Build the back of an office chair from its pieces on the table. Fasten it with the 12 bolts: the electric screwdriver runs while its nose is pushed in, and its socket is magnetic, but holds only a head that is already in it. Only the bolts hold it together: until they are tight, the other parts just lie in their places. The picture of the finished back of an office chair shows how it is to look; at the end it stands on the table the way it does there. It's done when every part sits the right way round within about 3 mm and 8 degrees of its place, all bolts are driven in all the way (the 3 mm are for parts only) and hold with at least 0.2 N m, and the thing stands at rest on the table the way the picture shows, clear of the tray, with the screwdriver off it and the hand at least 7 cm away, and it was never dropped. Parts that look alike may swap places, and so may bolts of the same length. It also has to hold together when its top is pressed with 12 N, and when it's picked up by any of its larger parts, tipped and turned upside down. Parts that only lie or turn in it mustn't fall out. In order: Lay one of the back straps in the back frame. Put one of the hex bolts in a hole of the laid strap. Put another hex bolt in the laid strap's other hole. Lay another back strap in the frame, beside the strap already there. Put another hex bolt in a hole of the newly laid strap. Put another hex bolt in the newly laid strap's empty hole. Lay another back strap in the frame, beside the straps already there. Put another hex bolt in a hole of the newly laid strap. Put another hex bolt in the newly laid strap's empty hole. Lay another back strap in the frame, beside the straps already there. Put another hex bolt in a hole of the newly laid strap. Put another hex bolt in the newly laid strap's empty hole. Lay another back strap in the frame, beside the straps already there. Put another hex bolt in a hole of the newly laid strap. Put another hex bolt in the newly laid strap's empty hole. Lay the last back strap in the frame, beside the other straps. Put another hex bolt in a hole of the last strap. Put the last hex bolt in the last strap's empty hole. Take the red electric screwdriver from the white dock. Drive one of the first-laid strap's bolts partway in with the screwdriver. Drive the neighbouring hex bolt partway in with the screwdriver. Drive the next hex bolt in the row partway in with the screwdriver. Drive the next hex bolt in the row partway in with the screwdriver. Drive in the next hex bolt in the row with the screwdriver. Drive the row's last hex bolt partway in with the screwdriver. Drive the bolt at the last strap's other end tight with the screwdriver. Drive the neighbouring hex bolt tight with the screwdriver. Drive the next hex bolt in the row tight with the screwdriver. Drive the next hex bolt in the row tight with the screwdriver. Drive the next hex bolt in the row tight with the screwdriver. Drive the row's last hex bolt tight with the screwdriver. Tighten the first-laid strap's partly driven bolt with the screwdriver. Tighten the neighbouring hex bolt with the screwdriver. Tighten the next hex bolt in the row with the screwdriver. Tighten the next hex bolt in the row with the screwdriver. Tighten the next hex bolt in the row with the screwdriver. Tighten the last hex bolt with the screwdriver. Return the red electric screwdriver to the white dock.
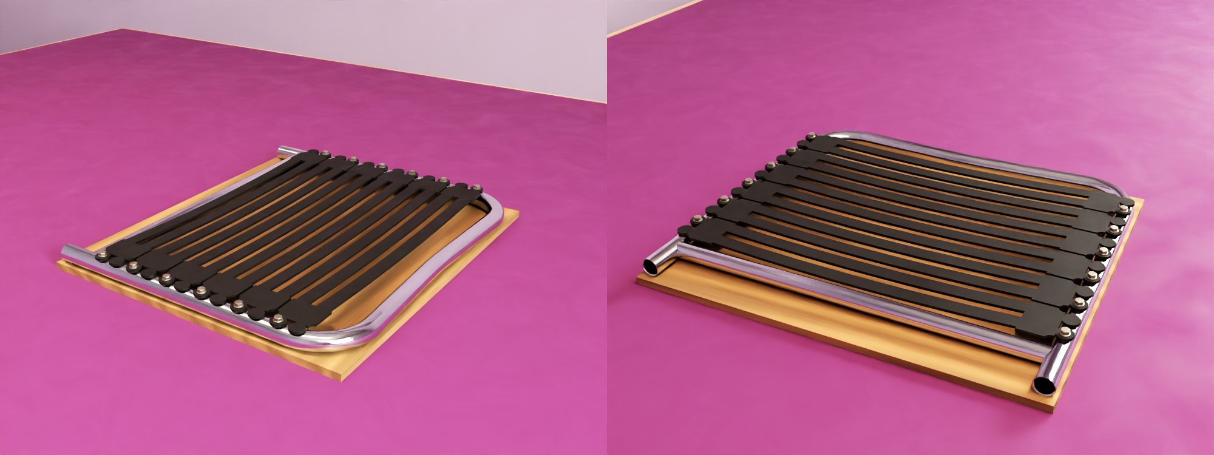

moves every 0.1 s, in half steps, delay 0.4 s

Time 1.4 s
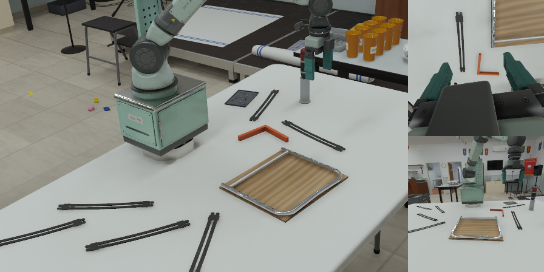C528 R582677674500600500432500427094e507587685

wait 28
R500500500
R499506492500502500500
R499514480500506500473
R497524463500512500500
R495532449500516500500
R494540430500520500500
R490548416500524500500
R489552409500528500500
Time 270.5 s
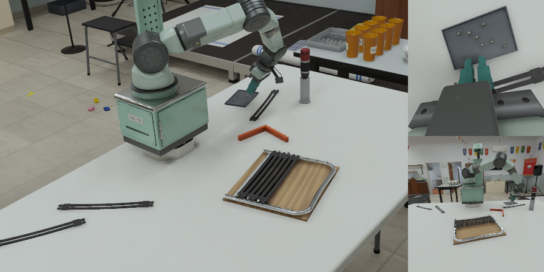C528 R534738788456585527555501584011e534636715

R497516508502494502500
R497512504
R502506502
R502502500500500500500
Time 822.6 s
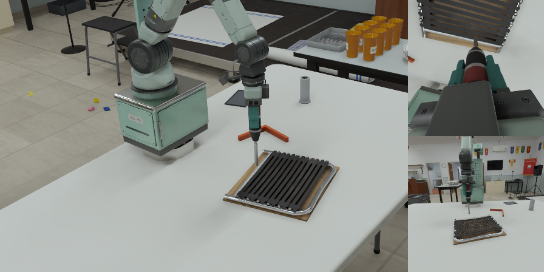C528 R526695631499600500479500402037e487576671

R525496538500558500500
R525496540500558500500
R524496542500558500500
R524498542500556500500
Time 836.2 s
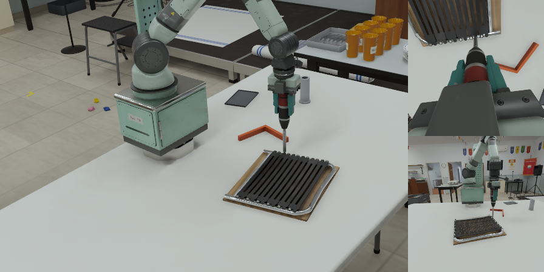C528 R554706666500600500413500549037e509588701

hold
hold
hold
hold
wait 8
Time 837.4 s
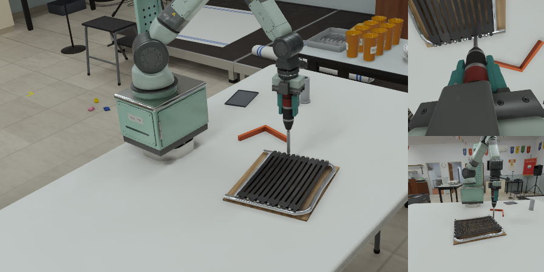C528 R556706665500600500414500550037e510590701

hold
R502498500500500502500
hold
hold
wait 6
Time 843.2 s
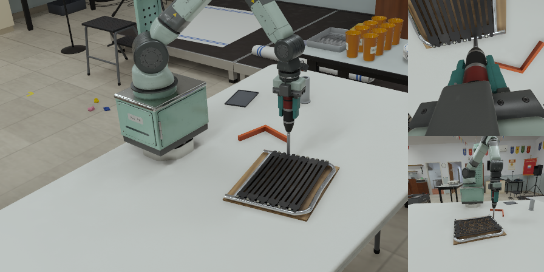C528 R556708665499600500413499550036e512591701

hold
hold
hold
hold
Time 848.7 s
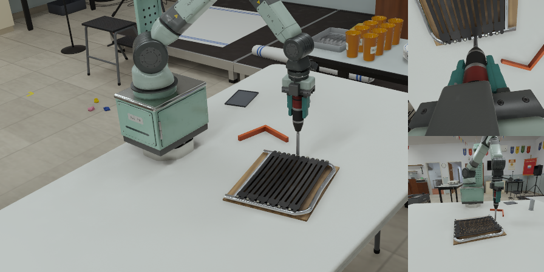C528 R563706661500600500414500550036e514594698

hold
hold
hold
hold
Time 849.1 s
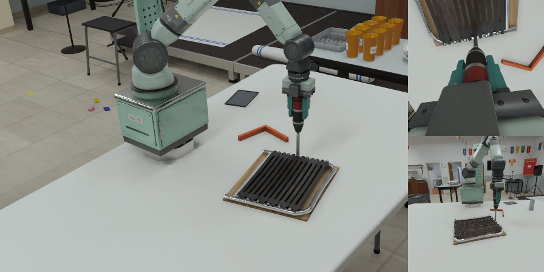C528 R563707660499600500414500551036e515594698

hold
hold
hold
hold
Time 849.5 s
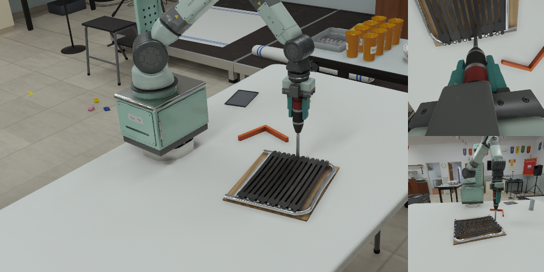C528 R563707661499600500414500551036e515595698

hold
hold
hold
hold
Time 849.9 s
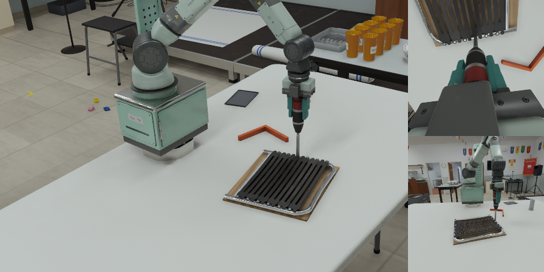C528 R563707661499600500414500551036e515595698

hold
hold
hold
hold
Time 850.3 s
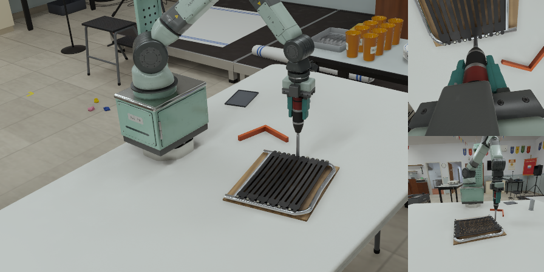C528 R563707661499600500414500551036e515595698

R500504502
R500508502
R500510500
hold
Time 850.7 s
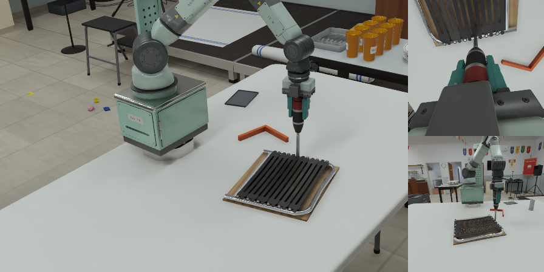C528 R563707661499600500414500551036e515595698

hold
hold
hold
hold
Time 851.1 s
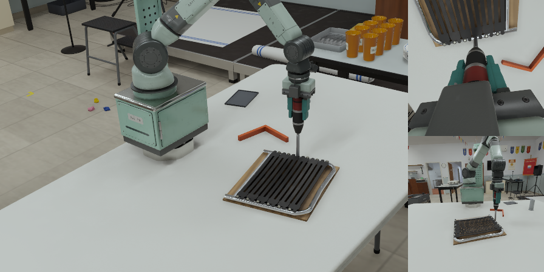C528 R563708661499600500414499551036e515595698

hold
hold
hold
hold
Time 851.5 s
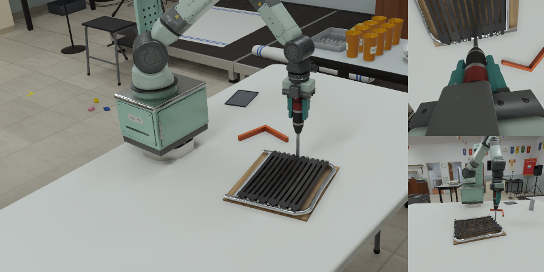C528 R563708661499600500414499551036e515595698

hold
hold
hold
hold
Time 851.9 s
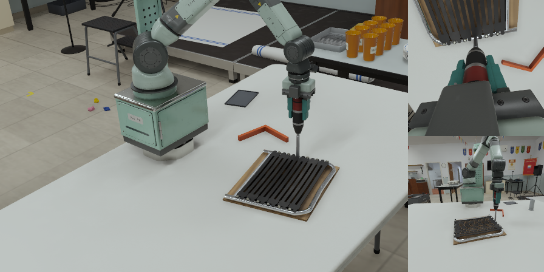C528 R563708661499600500413500550036e515595698

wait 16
R500502502500498500500
R500496502500492500500
R498488502500488498500
R498488500500488498500
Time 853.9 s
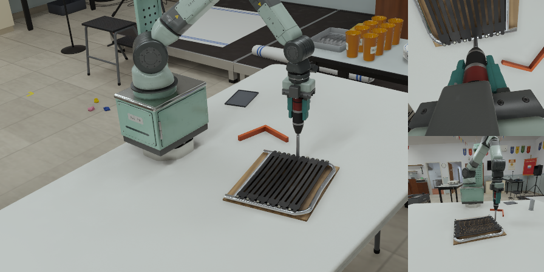C528 R563708661499600500414499551036e515595698

hold
hold
hold
hold
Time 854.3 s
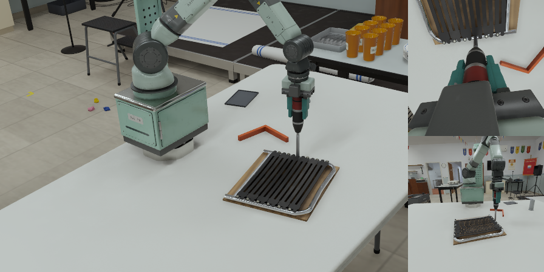C528 R563707661500600500411500545036e515594698

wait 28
R504498499500502500500
R520498489500506500500
R535496479500510500500
R540496475500510500500
R527498484500508500500
hold
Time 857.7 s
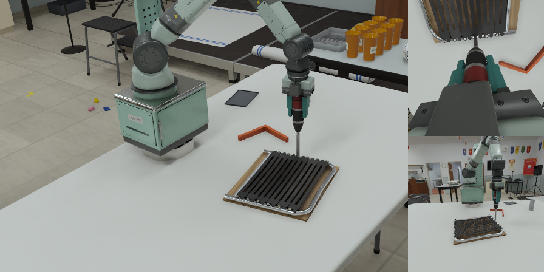C528 R564706660500600500411500545036e515594697

hold
hold
hold
hold
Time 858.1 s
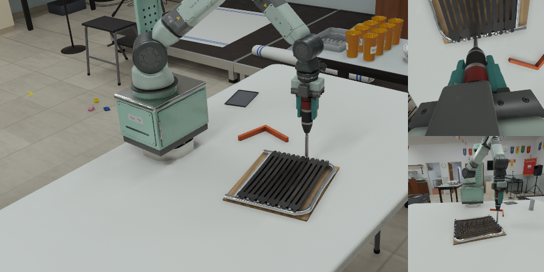C528 R570706656500600500414500551036e518598696

R502498500
hold
hold
hold
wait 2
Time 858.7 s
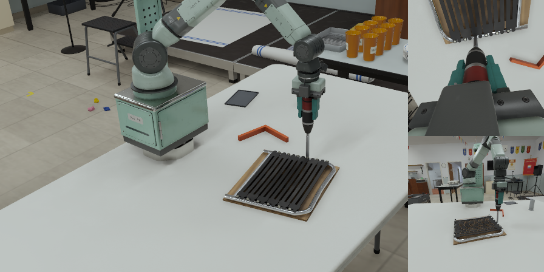C528 R570706656500600500414500551036e518598696

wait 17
R500504500
R500510500
R500510500
hold
hold
hold
hold
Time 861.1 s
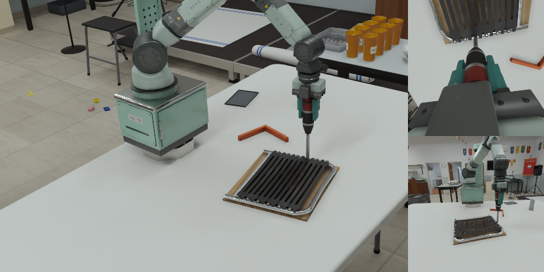C528 R571707656500600500414500551036e519599695

hold
hold
hold
hold
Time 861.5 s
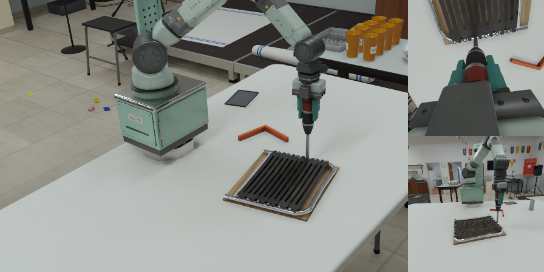C528 R571707656499600500414500550036e519599696

hold
hold
hold
hold
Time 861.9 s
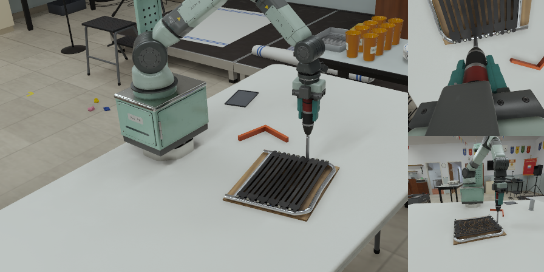C528 R571707656499600500414500551036e519599695

hold
hold
hold
hold
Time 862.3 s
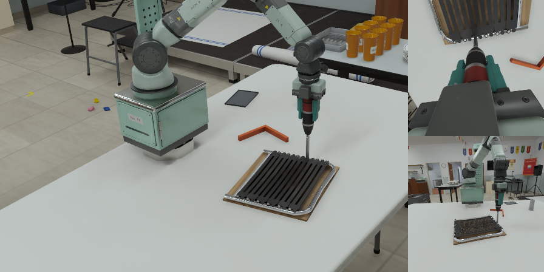C528 R571707656499600500414500551036e519599695

hold
hold
R500506502
R500508502
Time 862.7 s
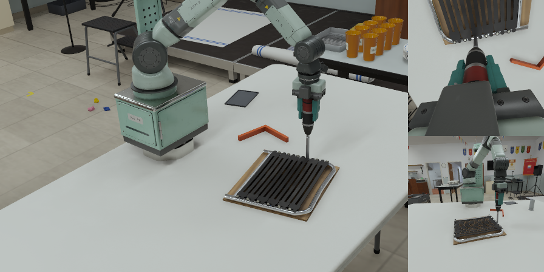C528 R571707656499600500414500551036e519599695

R500508502
R500508500
hold
hold
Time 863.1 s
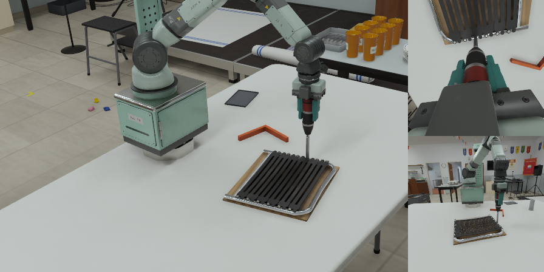C528 R570708656499600500414500551036e519599696

hold
hold
hold
hold
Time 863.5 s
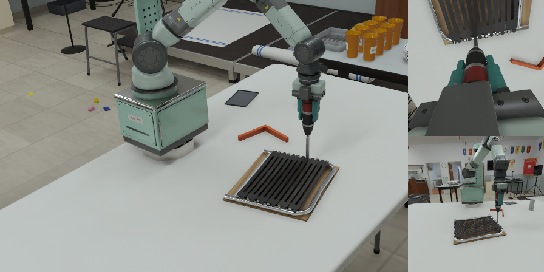C528 R570708656499600500414500551036e519600695

hold
hold
hold
hold
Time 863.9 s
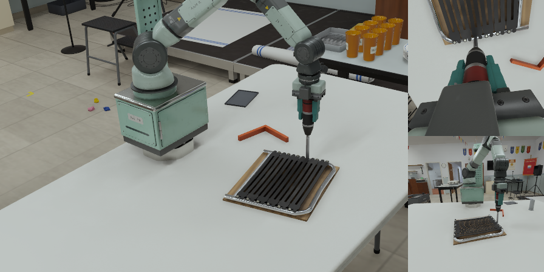C528 R570708656499600500414500550036e519600695

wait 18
R500500502500496498500
R500492500500490498500
R500488500500488500500
R500488500500492500500
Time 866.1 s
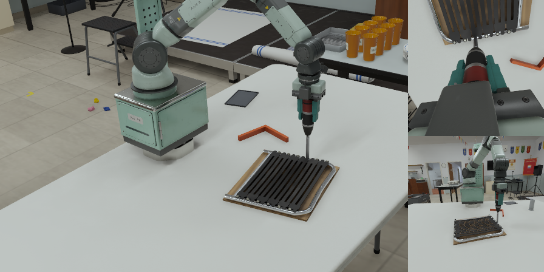C528 R570708656499600500414500550036e519600695

hold
hold
hold
hold
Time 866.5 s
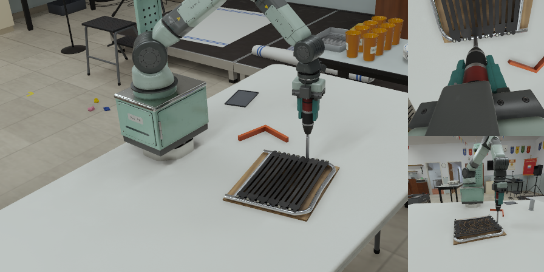C528 R570707656500600500411500545036e518599695

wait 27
R502498498
R511498493500502500500
R526498486500506500500
R538498477500510500500
R535498479500510500500
R520498489
hold
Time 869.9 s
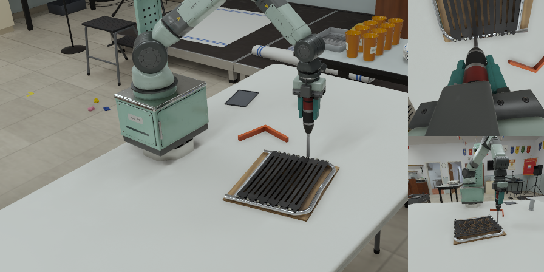C528 R572706656500600500411500545036e519600694

hold
hold
hold
hold
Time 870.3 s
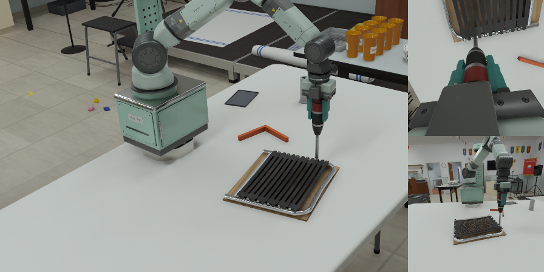C528 R578706652500600500413500550036e522604693

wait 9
R502504500
R500510500
R500510500
hold
hold
hold
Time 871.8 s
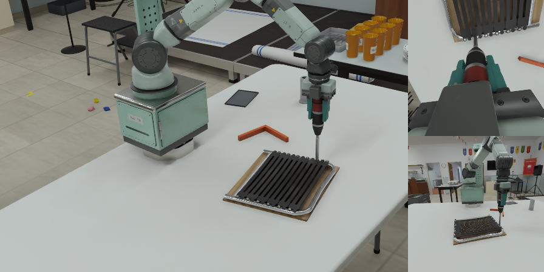C528 R578707652500600499413500550036e522604693

hold
hold
R500506500
R500508500
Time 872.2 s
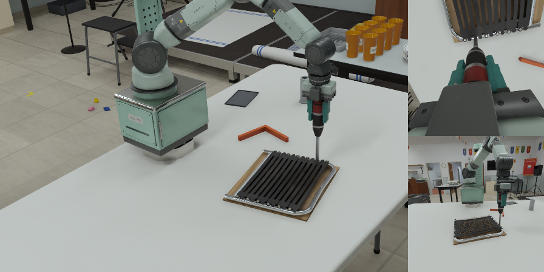C528 R578707652499600500413500550036e522604692

hold
hold
R498506502
hold
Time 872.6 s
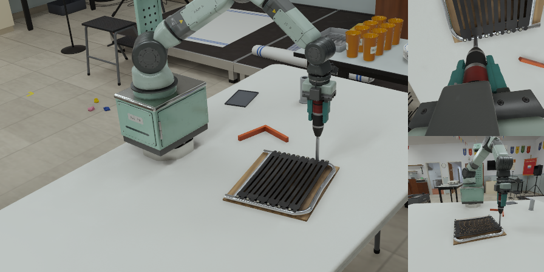C528 R578708652499600500413500550036e523605692

hold
R500506500
hold
hold
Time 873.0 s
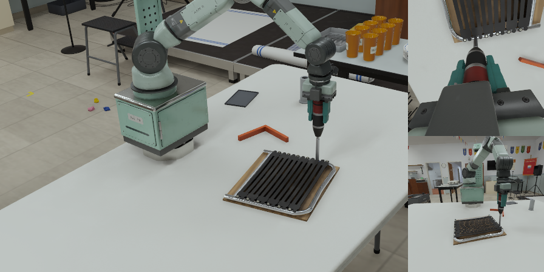C528 R578708652500600500413500550037e522604692

hold
hold
hold
hold
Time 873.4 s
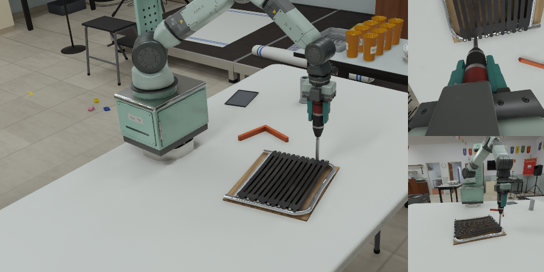C528 R578708652500600500413500550037e523605692

hold
hold
hold
hold
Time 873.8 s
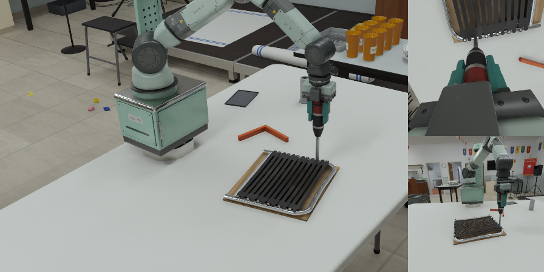C528 R578708652500600500413500550037e523605692

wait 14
R500498502500496500500
R500492502500490500500
R500488500500488500500
hold
R500492500
hold
hold
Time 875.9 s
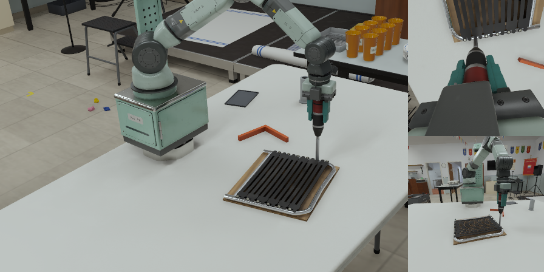C528 R578707652500600499411500546037e522604692

hold
hold
hold
hold
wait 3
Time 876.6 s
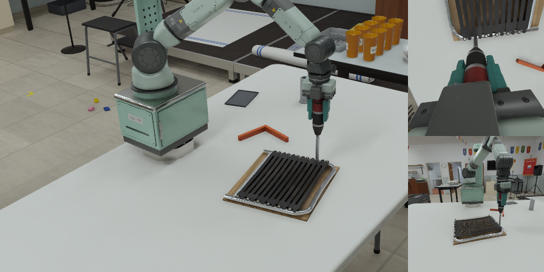C528 R578706652500600500410500545037e522604692

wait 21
R502498498
R511496493500502500500
R524496485500506500500
R535496479500510500500
R535496479500510498500
R522498485
hold
hold
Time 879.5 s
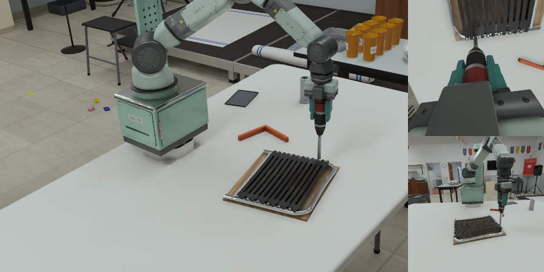C528 R581706650499600500412500547037e524607690

hold
hold
hold
hold
